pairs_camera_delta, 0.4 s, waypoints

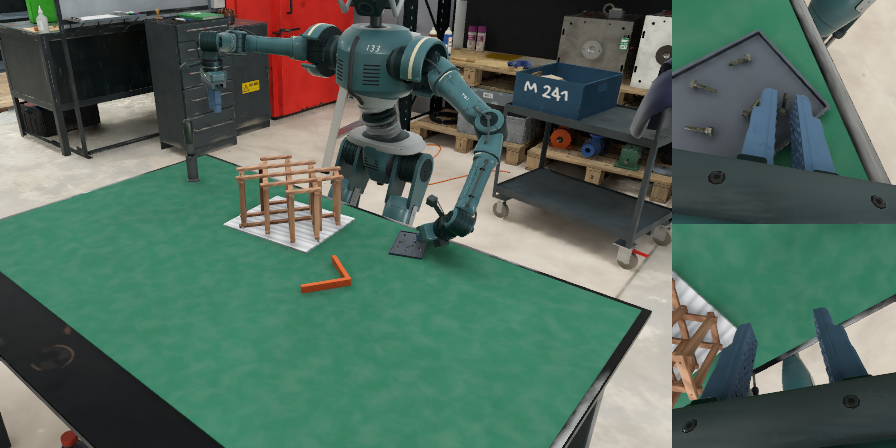R -398 -385 1939, -1 90 44, -49 -39 78, 46. L 256 36 1737, -32 19 93, 92 -17 35, 13. Base. Camera 821, 1 -90 -44

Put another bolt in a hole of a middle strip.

L: position x=+0 y=+1 z=+0 rotation rx=+0.0 ry=+0.4 rz=+0.2 grip=-13 | base forward=+0 left=+0 turn_left=+0.0
